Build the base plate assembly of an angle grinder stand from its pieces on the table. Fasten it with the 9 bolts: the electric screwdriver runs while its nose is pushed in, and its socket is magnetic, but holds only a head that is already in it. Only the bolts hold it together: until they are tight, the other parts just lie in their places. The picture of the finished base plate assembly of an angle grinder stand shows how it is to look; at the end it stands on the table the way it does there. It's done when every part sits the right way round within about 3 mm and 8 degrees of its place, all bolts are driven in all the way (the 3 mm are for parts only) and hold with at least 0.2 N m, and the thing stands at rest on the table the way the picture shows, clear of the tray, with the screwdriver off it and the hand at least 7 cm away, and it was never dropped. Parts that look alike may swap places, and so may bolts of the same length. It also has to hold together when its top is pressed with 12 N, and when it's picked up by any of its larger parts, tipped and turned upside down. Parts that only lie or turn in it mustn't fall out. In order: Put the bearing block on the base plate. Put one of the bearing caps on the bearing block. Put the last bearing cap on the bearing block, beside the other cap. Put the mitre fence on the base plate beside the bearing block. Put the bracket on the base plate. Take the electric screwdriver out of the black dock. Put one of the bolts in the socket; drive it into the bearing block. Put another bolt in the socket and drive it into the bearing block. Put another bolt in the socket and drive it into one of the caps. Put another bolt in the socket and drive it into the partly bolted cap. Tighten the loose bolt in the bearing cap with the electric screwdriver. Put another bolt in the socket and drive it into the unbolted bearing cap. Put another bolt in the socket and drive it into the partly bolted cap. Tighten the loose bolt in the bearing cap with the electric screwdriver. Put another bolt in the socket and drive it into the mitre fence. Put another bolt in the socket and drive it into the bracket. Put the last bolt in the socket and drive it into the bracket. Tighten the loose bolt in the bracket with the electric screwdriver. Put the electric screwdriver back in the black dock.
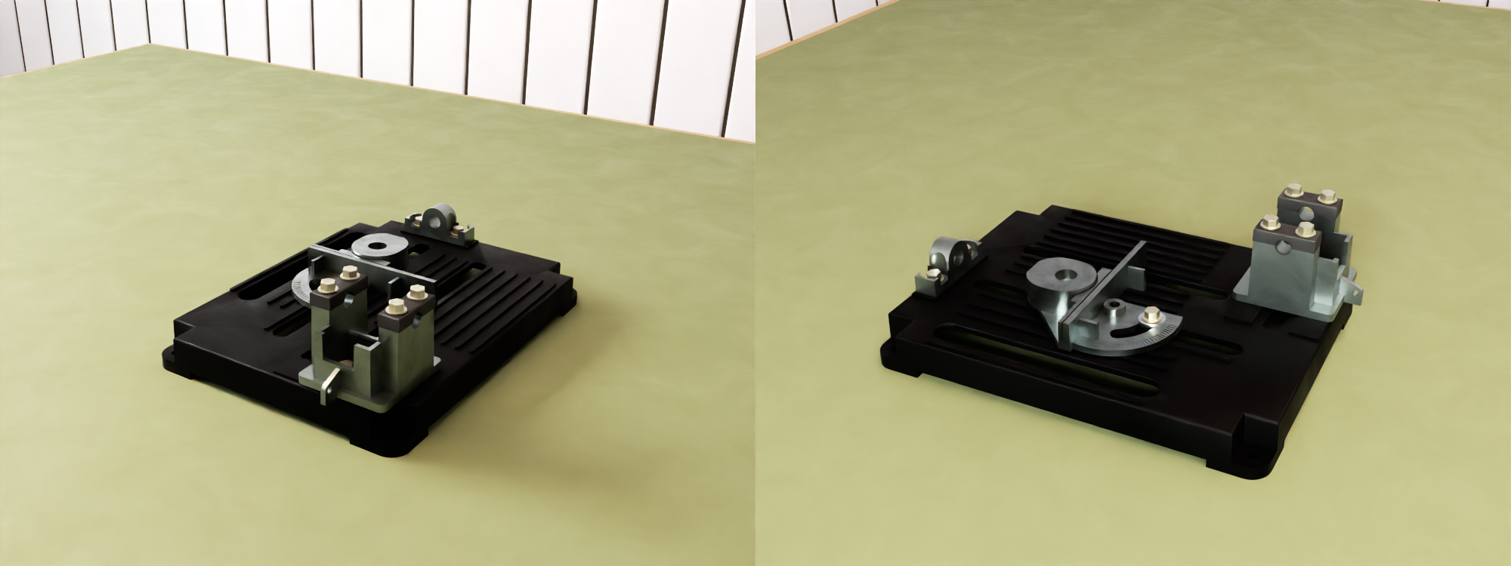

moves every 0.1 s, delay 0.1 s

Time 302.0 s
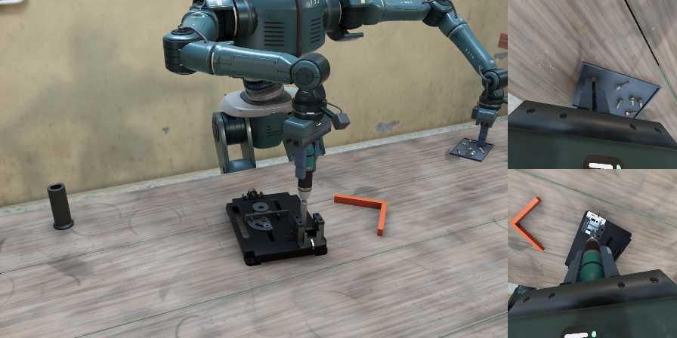C527 R526618478500600501439501421030e461562517 L685661612501600500444500417004e648564660

R500495501 L489486493499502501500
R500488501 L480482487497506503500
R500477501 L469482480494512506500
R500466502 L461484475491517509500
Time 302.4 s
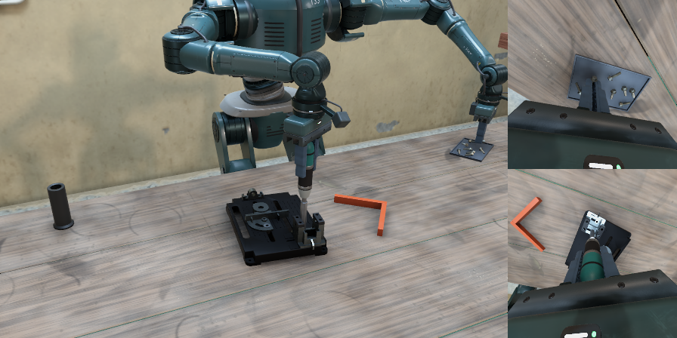C527 R526616479500600501439501421030e461562517 L680657609499600498440498420004e647563664

R502460503 L456487472488522511500
R506457508 L454488470485524512500
R511458517 L452490469484524511500
R516463526 L452491469483523510500
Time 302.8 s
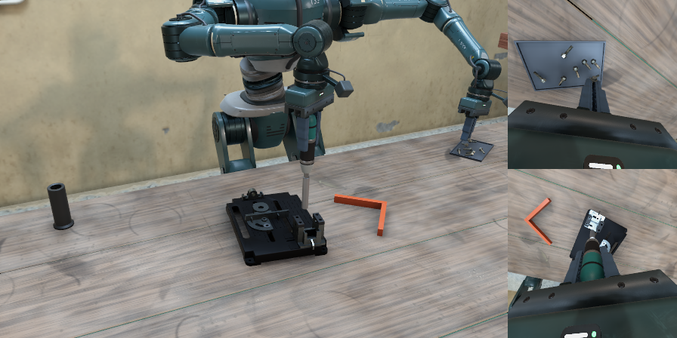C527 R528598481501600501439501421030e462553517 L660650595479596483420473447004e646562666

R521469533 L451492469483521509500
R525475538 L451493470482520507500
R526481541 L450493469482519506500
R527487542 L451493469482517506500
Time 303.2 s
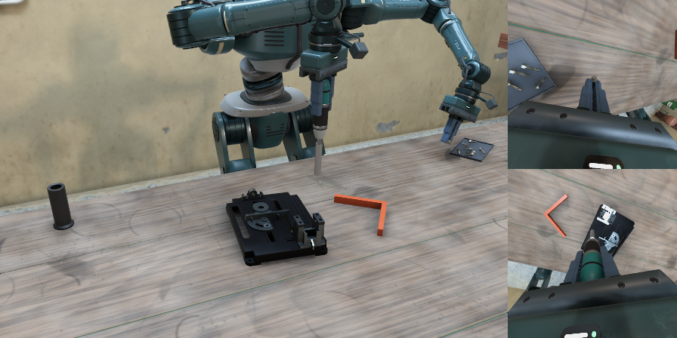C527 R536587493500600501439501421030e466548518 L642647584463588471413456478004e647562664

R528492542 L451493468481517505500
R529495542 L451493469480516504500
R529499542 L450493469480515504500e506505478
R528505542 L451493470479514504500
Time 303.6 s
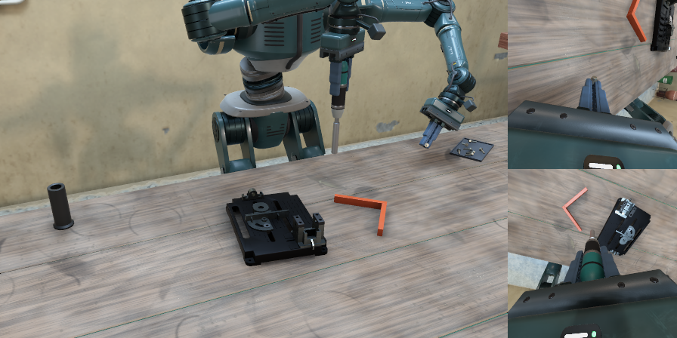C527 R548583511500600501439501421030e474546518 L621644570448575459415449514004e649565657

R527510541 L452493470478514503500
R524513537 L453494472477513502500
R520514531 L453495471476512501500
R514513523 L453495470475511501500e498527473
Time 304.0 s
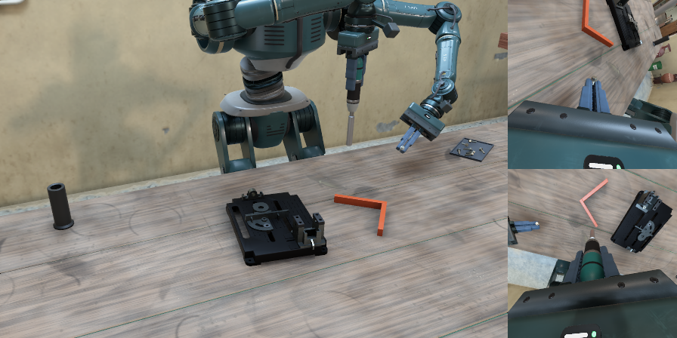C527 R560588530500600501439501421030e487546520 L598641556435556449425457549004e650572644

R508510514e508501503 L452495469473511501500
R503505506 L454494469471510501500
R501501502 L457494471471508500500
L462493474474506500500
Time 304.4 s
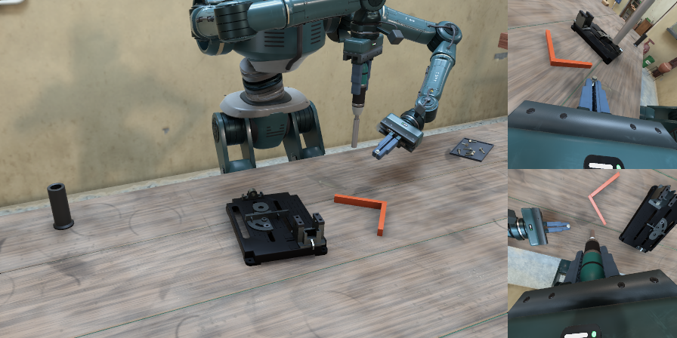C527 R563591535501600501439501421030e490547521 L577639543425533442435480573004e646589634

L468494478480504500500
R500499500499500500500 L476495483486503500500
L485497490492501500500
L491499496
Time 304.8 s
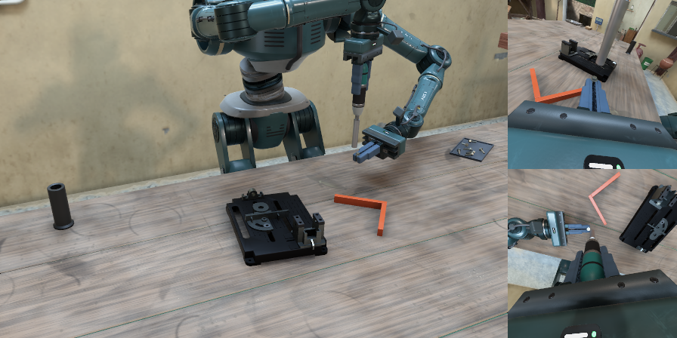C527 R563591535501600501439501421030e490547521 L566636535422518440439499579004e641600630

L497500498499500500500
hold
hold
L500500501
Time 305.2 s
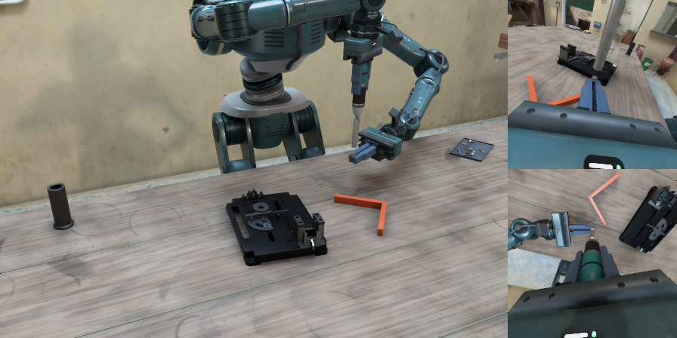C527 R563591535501600500439501421030e490547521 L564636534422516440439502580004e639602629

hold
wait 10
R500500500
R500503500
R499506501
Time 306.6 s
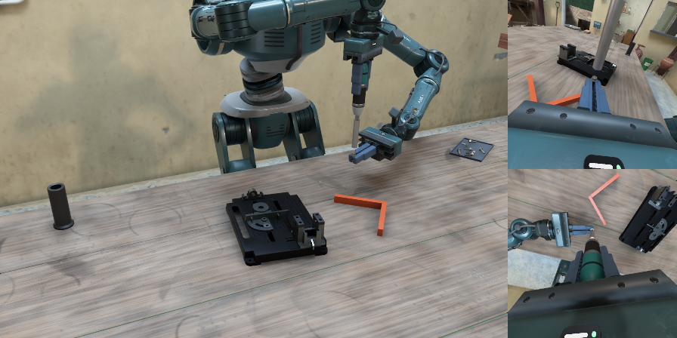C527 R563592535501600500439501421030e490547521 L564636534422517440439502579004e640602629

R499508501
R499508501
R500508500
R500507500
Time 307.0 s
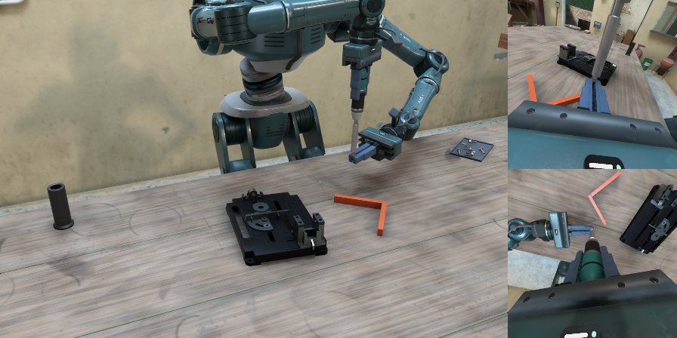C527 R563595535501600500439501421030e489548521 L564636534422517440439502579004e640602629

R500506500
R500507500
R500507500
hold
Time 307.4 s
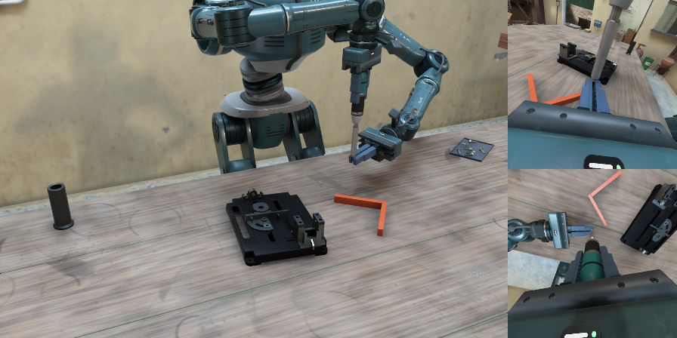C527 R563597535501600501439501421030e489550521 L564637534422517440439502579004e640602629

hold
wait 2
R500501501
R500499501
R500498501
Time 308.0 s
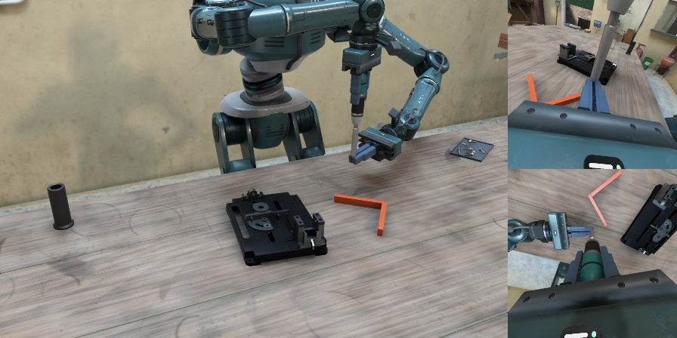C527 R563598535501600500439501421030e489550521 L564637534422517440439502580003e640602629

R500499500
hold
hold
hold
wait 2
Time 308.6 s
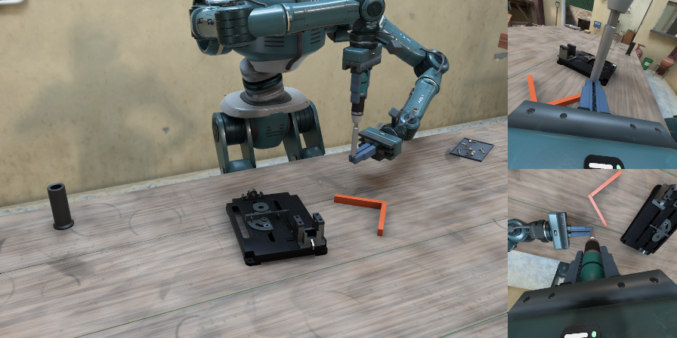C527 R563597535501600500439501421030e490549521 L564636534422517440439502580003e640602629

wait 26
L500500500500500500515
L500500500500500500507
hold
hold
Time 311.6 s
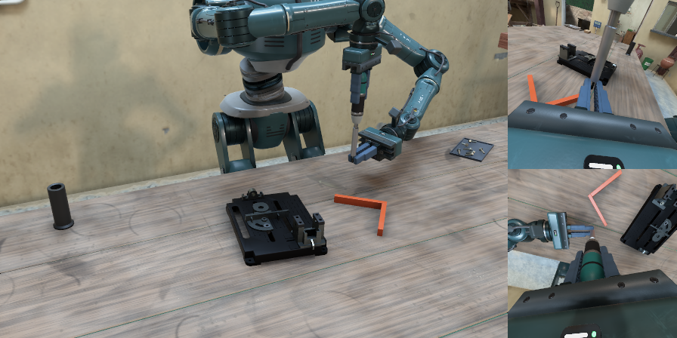C527 R563597535501600500439501421030e490550521 L564636534422517440439502580010e640602629

L501499501
R500497500 L503499503
R499494499 L508498506
R497489494 L517499512502500500500
R493487486 L525500518506499500500e512479517
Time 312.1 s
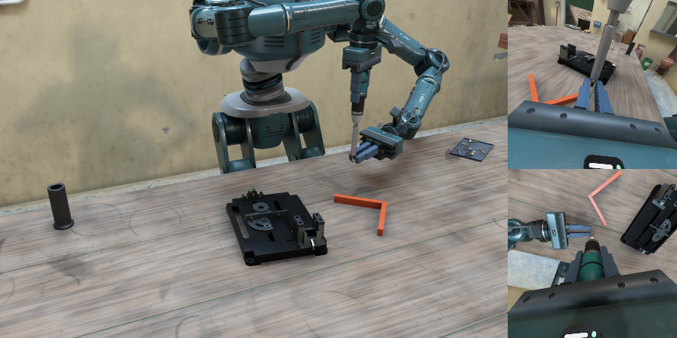C527 R563596535501600500439501421030e489549521 L565636535422517440439502580010e640601631

R487488475 L532502523513497500500
R482491466 L536504525519495501500
R479494460 L539506527525494501500
R477496458 L541507528529492501500
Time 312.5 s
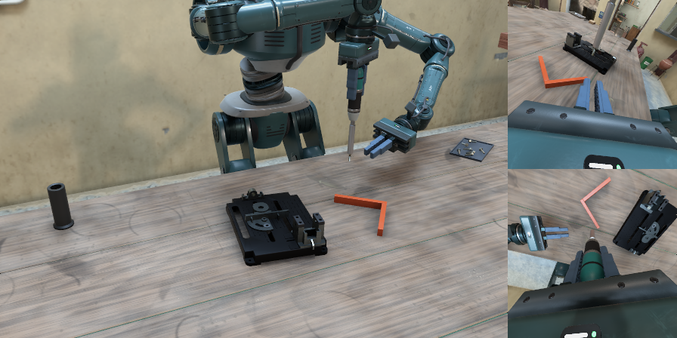C527 R557592523501600501439501421030e481548519 L580637545425529441435484575010e648585641

R477497456 L543507528530490500500
R477497455 L543507529530488500500
R477498455 L544507529529487499500
R477500456 L544507529527486499500
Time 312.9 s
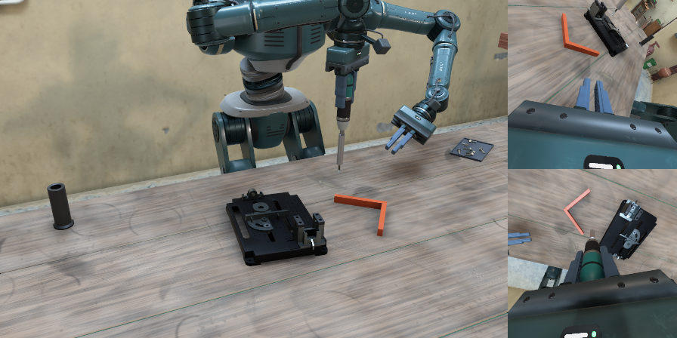C527 R548591507501600501439501421030e475548518 L596640556432551447427459555010e650573647

R477501456 L545508529526485498500
R476503455 L545508530525484498500
R476505457 L545507530524482497500
R477508460 L545507530523481496500
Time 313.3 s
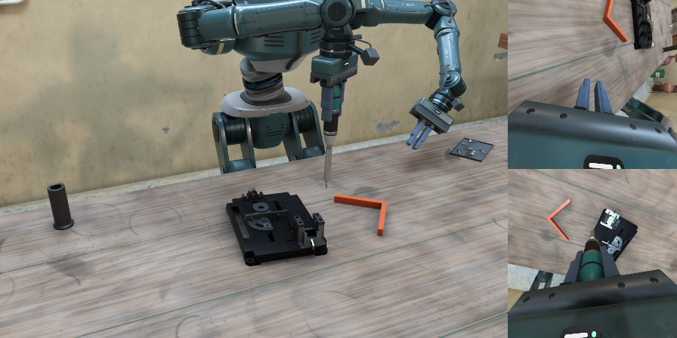C527 R538591488500600501439501421030e470549518 L615643568444571456417447519010e649565657

R480509464 L546509531523480495500
R485510471 L546510531522479495500
R491508481 L545510531521477493500
R495505490 L544510530521476492500
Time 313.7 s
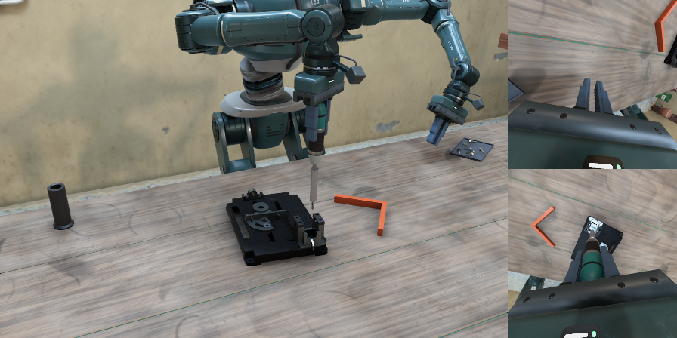C527 R529596472501600501439501421030e469552517 L637647583463588470415455472010e647562665

L543511528520475491500
L541511526518474490500
L537511525516474489500
L533510523514475489500
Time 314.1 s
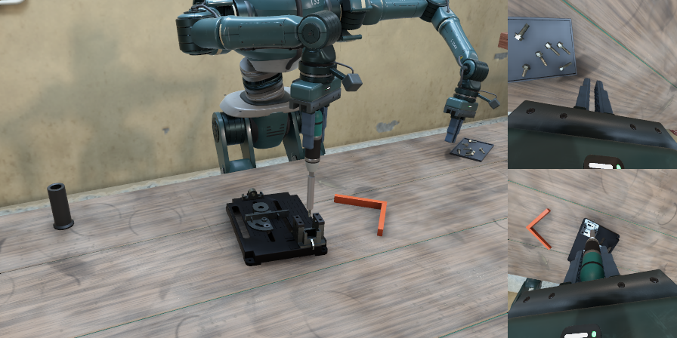C527 R528597470500600500439501421030e469552517 L655651596484598487429479433010e646561666

L528510519511479490500
L523509515508484492500
L516507510505490495500
L509504506503495497500
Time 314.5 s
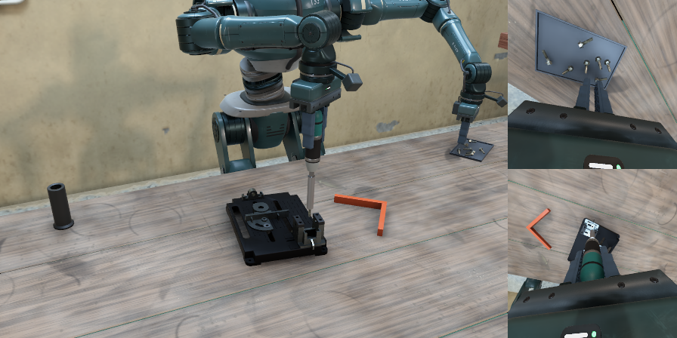C527 R528597470500600500439501421030e469552517 L665655603498600498447497415010e647562665

hold
hold
hold
hold
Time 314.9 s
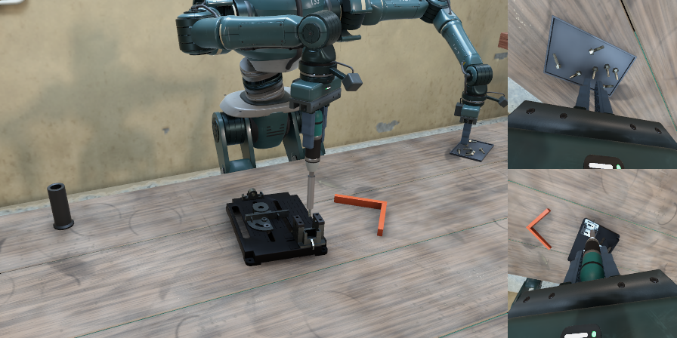C527 R528597470500600500439501421030e469552517 L667656604501600500451501413010e647562664

hold
L500500500
hold
hold
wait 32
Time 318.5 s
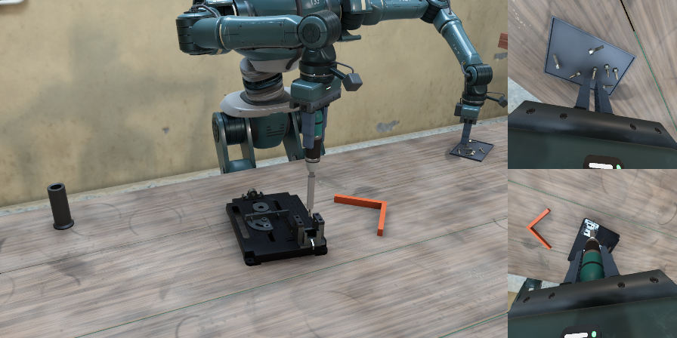C527 R528597470500600500439501421030e469552517 L667656604501600500451501413010e647562664

hold
hold
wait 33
R500500500 L500501500
R501503501 L502502500
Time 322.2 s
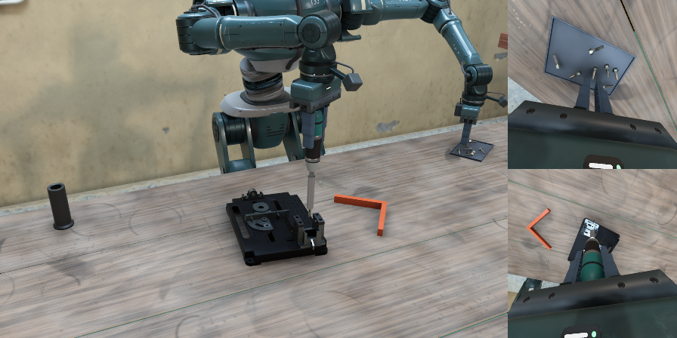C527 R528597470500600500439501421030e469552517 L667656604501600500451501413010e647562664

R501508502 L504504499
R501516502 L505507498
R501522501 L505509497
R501524500 L503510498
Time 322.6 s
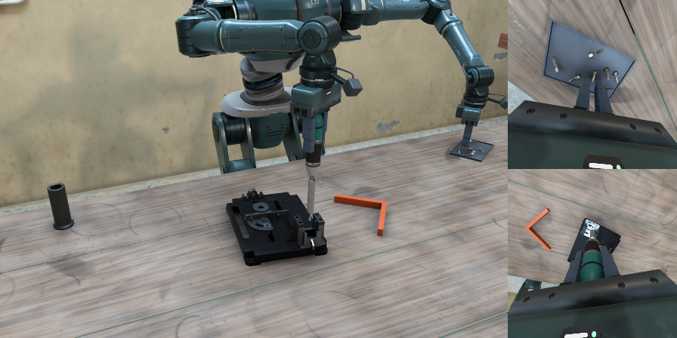C527 R529601471500600500439501421030e469554517 L669657604501600500451501413010e647563663

R499521500 L501510499
R498516500 L500507500
R498512499 L500504500
R499509499
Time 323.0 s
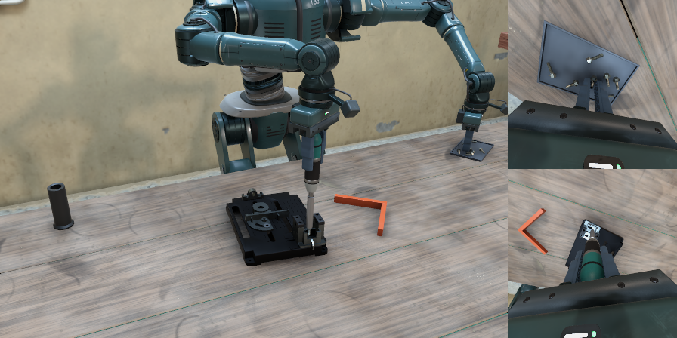C527 R528610471500600500439501421030e468558517 L669661603501600500451501413010e648564661

R499506500 L500501500500500500490
R500503501
R500501500
R500500500
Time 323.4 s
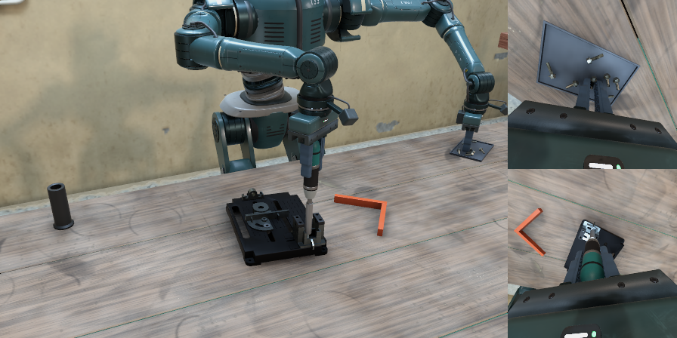C527 R528613471500600500439501421030e468560517 L669661603501600500451501413010e648564660

hold
hold
hold
hold
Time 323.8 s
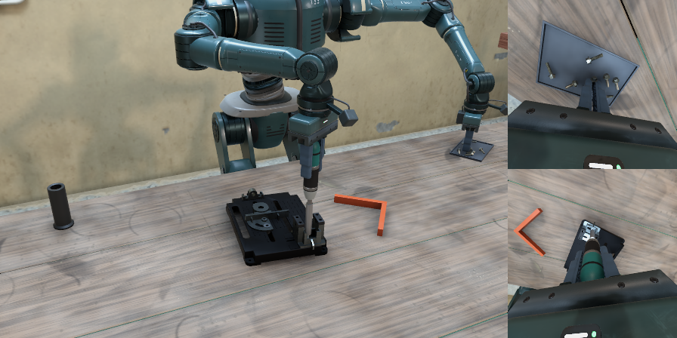C527 R528614471500600500439501421030e468560517 L669661603501600500451501413004e648564660

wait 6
R501501500
R501503500
R500504500
R500503500
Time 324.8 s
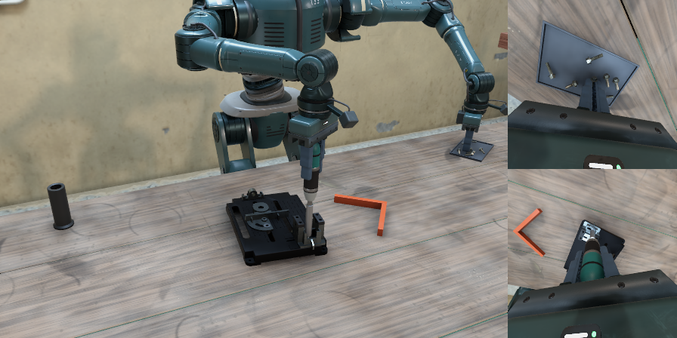C527 R528615471500600500439501421030e468560517 L669661603501600500451501413004e648564660

R500502500
R500501499
hold
R501500500
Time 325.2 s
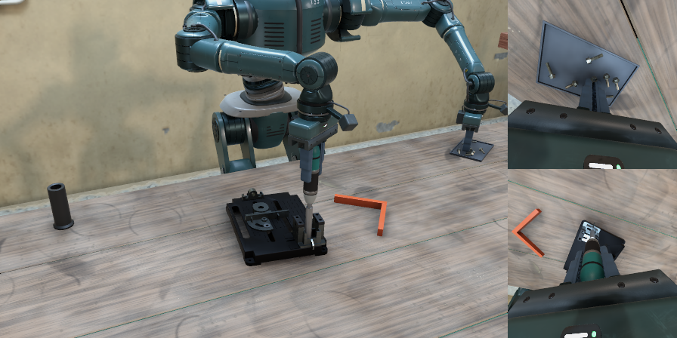C527 R528616470500600501439501421030e468561517 L669661603501600500451501413004e648564660

R501499501
R501499502
hold
R500500501
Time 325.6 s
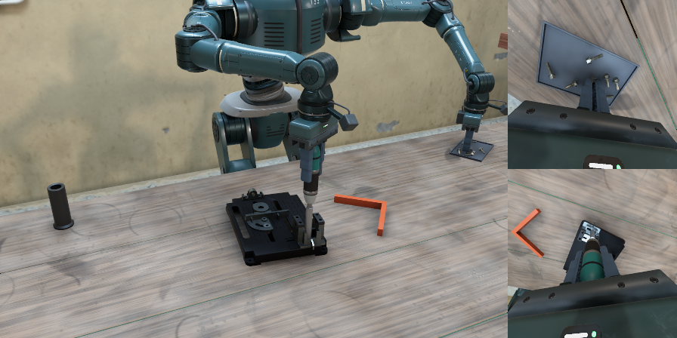C527 R528616471500600500439500421030e468561517 L669661603501600500451501413004e648564660

R499500501
R499500500
R499500499501500500500
R499500498
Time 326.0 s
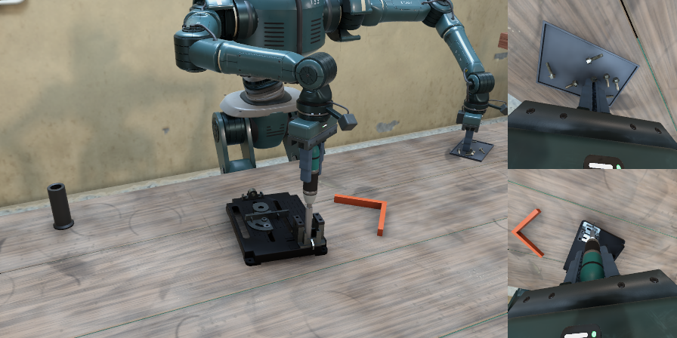C527 R528616471501600500439501421030e467561517 L669661603501600500451501413004e648564660

R501500499
hold
R502500501
R502500502
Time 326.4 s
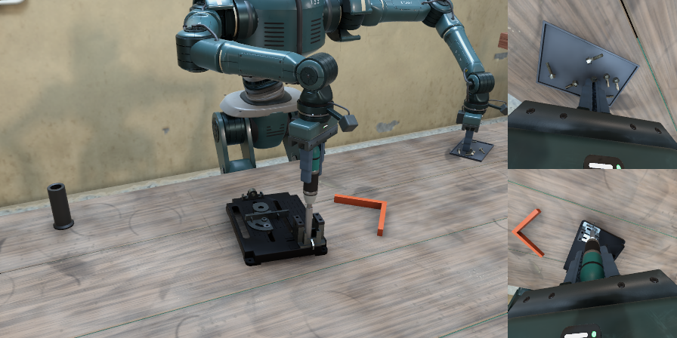C527 R528616470500600501439501421030e468561517 L669661603501600500451501413004e648564660

hold
R500500502
hold
R499500500
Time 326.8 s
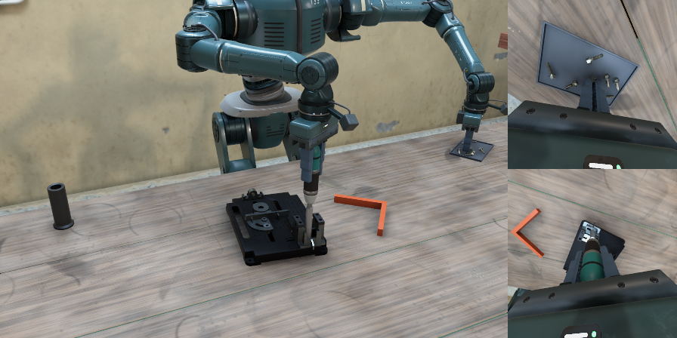C527 R528616471500600500439500421030e468561517 L669661603501600500451501413004e648564660

R500501499
R500503499
R501504500
R500505500
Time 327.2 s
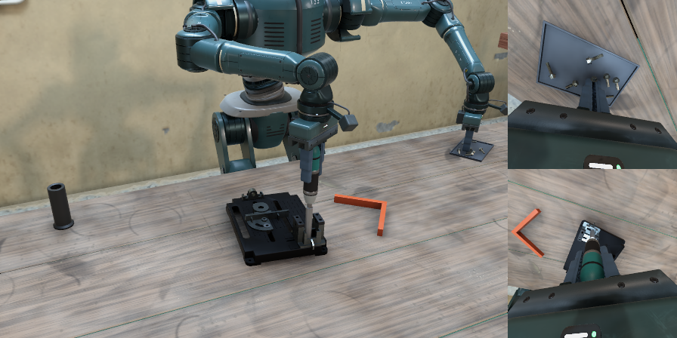C527 R528616470500600500439500421030e468561517 L669661603501600500451500413004e648564660

hold
R500505500
hold
hold
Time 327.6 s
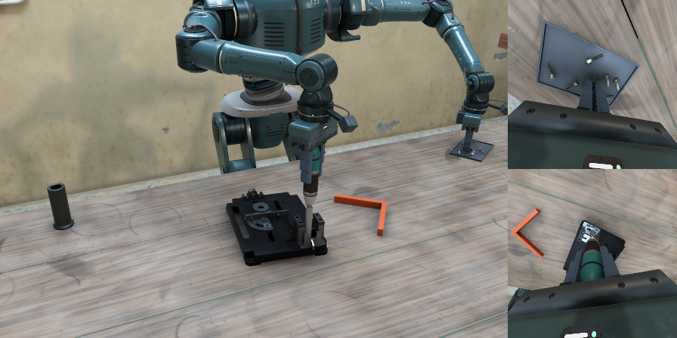C527 R528616470500600500439501421030e468561517 L669661603501600500451500413004e648564660

R500504501
hold
hold
R500505500
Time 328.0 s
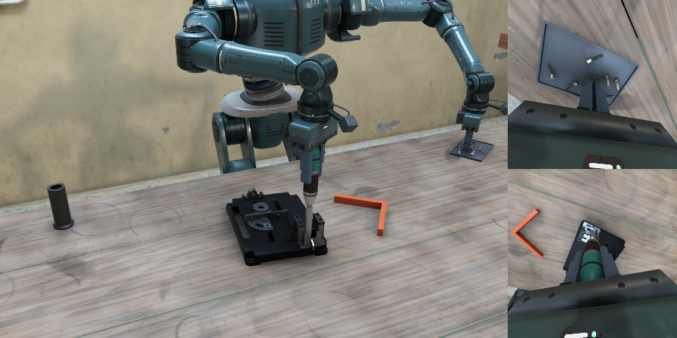C527 R528616471500600500439500421030e468561517 L669661603501600500451501413004e648564660

hold
hold
R500505500
hold
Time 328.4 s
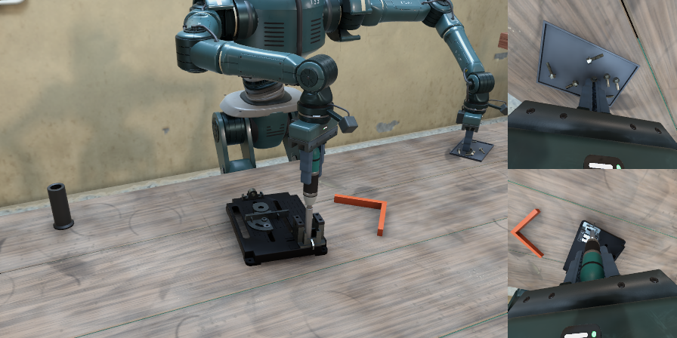C527 R528617471500600500439500421030e468562517 L669661603501600500451501413004e648564660

hold
R500505500
hold
R500505500
